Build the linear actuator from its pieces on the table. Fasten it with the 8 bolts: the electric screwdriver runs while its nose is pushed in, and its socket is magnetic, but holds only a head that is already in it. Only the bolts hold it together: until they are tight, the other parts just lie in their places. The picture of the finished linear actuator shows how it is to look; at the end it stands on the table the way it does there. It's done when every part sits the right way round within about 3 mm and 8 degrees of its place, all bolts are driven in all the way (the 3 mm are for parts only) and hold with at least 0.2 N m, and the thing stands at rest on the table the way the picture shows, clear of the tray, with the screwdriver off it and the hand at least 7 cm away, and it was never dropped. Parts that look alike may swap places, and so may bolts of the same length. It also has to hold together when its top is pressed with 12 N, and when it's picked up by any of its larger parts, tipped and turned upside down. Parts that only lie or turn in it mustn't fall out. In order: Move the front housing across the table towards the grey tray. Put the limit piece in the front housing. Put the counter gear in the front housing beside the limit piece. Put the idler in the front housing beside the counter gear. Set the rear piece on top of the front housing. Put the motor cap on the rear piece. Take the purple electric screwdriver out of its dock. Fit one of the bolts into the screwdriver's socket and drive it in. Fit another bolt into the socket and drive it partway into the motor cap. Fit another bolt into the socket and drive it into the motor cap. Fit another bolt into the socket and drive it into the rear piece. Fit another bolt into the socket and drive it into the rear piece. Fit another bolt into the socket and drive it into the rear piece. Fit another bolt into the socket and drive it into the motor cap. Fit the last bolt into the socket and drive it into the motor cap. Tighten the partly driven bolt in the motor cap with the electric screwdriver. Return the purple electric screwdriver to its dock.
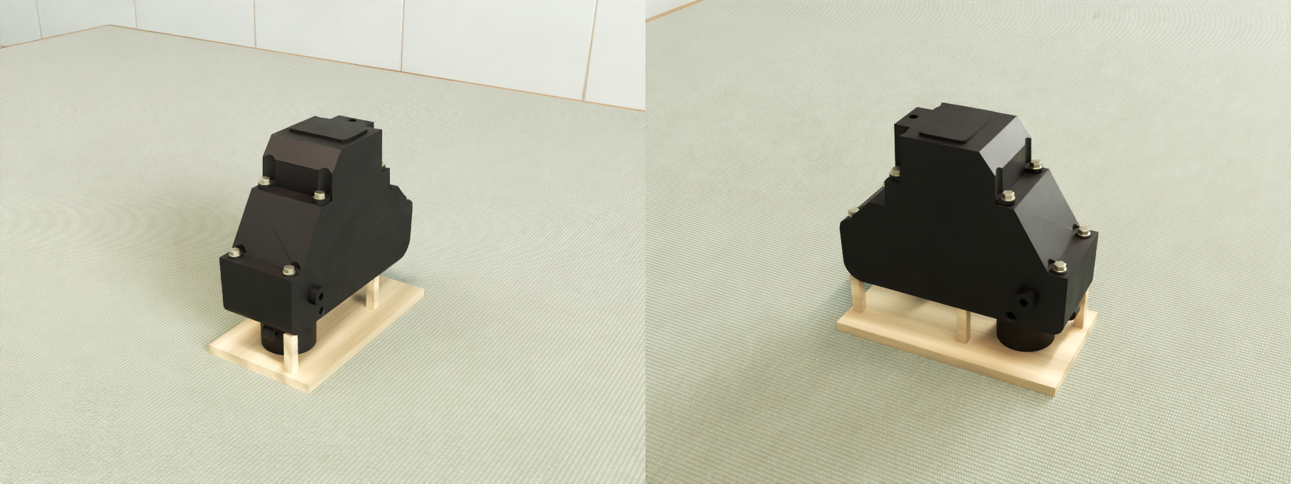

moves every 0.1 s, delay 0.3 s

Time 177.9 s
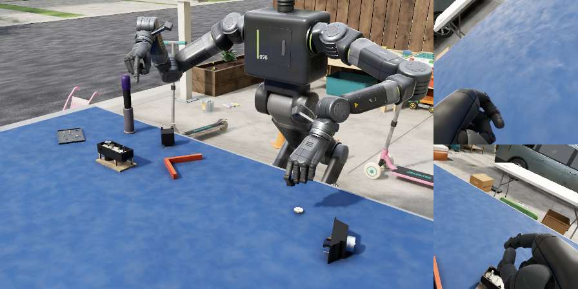C521 R436592645521593469453482414000t533578594i529610622m505540564r490538559l478538554e447605738 L552641532498600501571500571019t517476607i517429608m507456574r490460566l478461560e640580584

L500505501
R500498501
hold
hold
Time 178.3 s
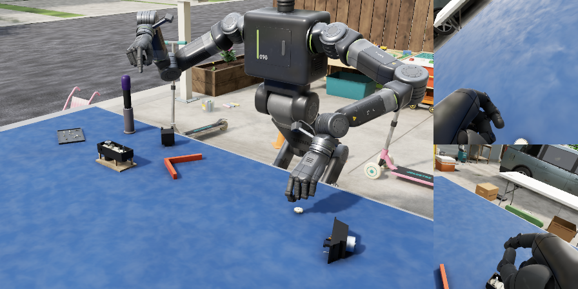C521 R438586647524591466455480413000t533578594i529610622m505540564r490538559l478538554e447604739 L553651531499600500570501572019t517476607i517429608m507456574r490460566l478461560e638582584

hold
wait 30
B502494500
B506484500
L498498501500500499500 B510471500
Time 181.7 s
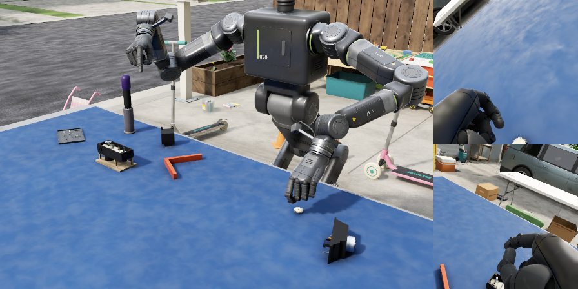C521 R438586647525591466455480413000t533578594i529610622m505540564r490538559l478538554e447603739 L553651531499600500570501572019t517476607i517429608m507456574r490460566l478461560e638583584

B514459500
B517449500
B520443500
B521440499
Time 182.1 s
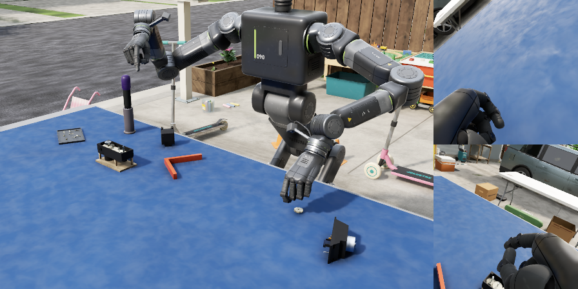C521 R433586649524591467455480413000t533578594i529610622m505540564r490538559l478538554e441603742 L548651533499600501570501572019t517476607i517429608m507456574r490460566l478461560e632583586

B521439499
B519442500
B518448500
L502499501 B515456500
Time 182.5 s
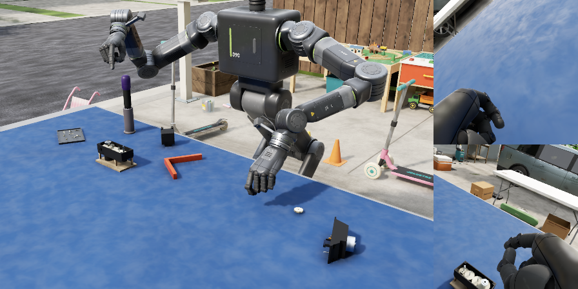C521 R409586660525591466455480413000t533578594i529610622m505540564r490538559l478538554e418603751 L524651543499600500570500571019t517476607i517429608m507456574r490460566l478461560e609583596

B512466499
B507479500
hold
hold
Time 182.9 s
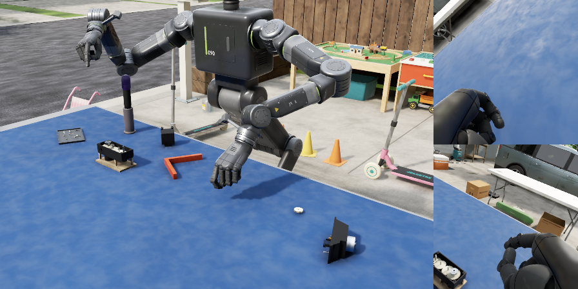C521 R386586669525591466455480413000t533578594i529610622m505540564r490538559l478538554e396603760 L501651553500600500570500571019t517476607i517429608m507456574r490460566l478461560e587583605

hold
hold
hold
hold
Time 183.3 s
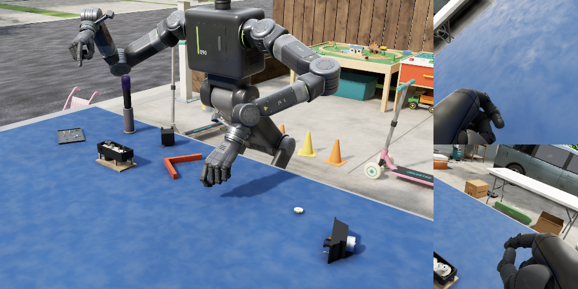C521 R382586671525591466455480413000t533578594i529610622m505540564r490538559l478538554e391603762 L497651555500600500570500571019t517476607i517429608m507456574r490460566l478461560e582583607

hold
hold
hold
hold
